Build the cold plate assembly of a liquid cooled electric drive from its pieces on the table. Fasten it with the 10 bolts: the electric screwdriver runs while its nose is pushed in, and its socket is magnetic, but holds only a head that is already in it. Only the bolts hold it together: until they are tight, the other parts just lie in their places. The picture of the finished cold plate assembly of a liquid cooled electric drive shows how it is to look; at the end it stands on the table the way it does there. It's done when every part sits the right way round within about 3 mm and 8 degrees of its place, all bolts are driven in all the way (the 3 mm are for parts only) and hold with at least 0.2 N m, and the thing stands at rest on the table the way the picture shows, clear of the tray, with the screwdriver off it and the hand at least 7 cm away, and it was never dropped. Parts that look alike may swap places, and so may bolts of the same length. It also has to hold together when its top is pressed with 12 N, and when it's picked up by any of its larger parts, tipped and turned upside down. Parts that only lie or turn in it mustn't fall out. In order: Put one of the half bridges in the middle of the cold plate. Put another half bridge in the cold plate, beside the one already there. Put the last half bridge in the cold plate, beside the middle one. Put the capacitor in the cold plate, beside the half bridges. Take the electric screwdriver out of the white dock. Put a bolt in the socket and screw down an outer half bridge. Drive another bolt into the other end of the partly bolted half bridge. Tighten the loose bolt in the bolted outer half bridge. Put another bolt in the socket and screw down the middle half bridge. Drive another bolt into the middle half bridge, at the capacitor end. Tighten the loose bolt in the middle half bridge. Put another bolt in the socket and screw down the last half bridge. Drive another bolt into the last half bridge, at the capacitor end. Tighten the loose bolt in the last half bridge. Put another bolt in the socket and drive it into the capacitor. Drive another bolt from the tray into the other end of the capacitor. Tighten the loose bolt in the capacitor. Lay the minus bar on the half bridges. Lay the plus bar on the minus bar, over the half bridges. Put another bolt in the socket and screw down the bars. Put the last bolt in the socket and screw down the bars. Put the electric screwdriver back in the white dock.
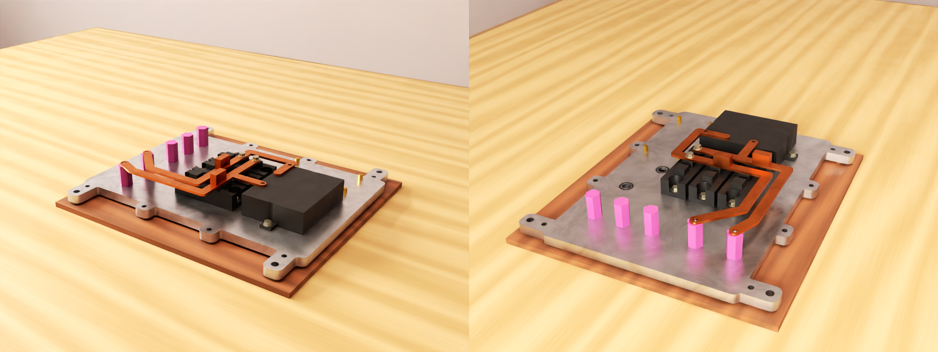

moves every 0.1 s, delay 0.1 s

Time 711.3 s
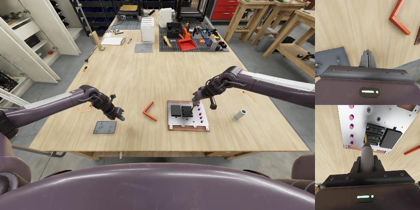C555 R566641359490593536403499474036e617550280 L445665336535594500588468464003e385568279 E500555

L530493513517539492500
L530494513518537493500e513497517
R500502499 L529494512518536493500
L527493513518534492500
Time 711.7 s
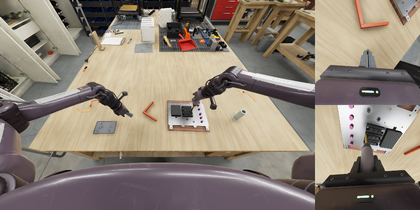C555 R566641359490593536403499474036e617550280 L459662342546589500546476415003e390568285 E500555

L526493511517530493500
L524493509515524494500
L519493505511516496500
L512493502506509498500
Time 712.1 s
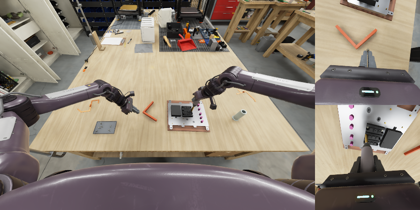C555 R566641359490593535403499474036e617550280 L470660346555584499505496400003e394567290 E500555

L507495500
hold
hold
hold
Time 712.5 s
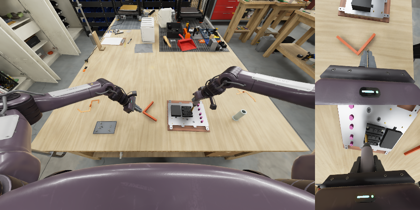C555 R566642359490593535403499474036e617550280 L473658347555583499500499400003e395567290 E500555

hold
hold
hold
hold
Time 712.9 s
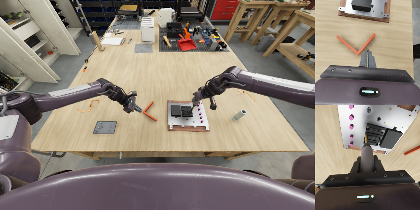C555 R566642359490593535403499474036e617550280 L472658347556583499500499400003e395567290 E500555

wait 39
R500500499
R500497499
R500490499
R500482499
R498471499
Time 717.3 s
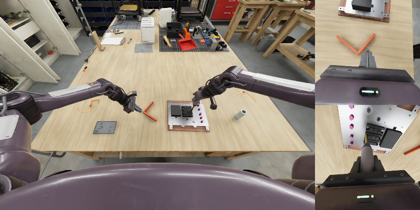C555 R566639358490593535403499474036e618549278 L472658346555583499500499400003e395567290 E500555

R492469497501499502500
R483473497501497506500e501492498
R471480495502494511500
R457487493503491516500
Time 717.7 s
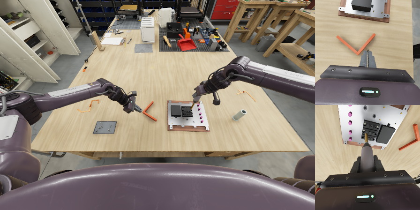C555 R560628358482592536405493471036e619547276 L472658347556583499500499400003e395567290 E500555

R448493491503490519500
R446494491504489520500e500509501 L500499499
R446494490505489520500
R444493490505489521500
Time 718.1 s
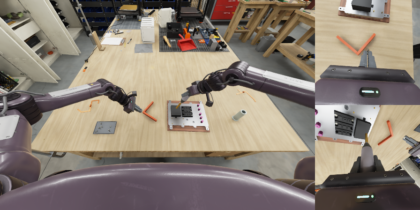C555 R538626355452580536416470455036e620552275 L472659347556583499500499400003e395567290 E500555

R444494490505489521500
R446493491505490520500e491516512
R453496490504491518500
R462499491504493514500
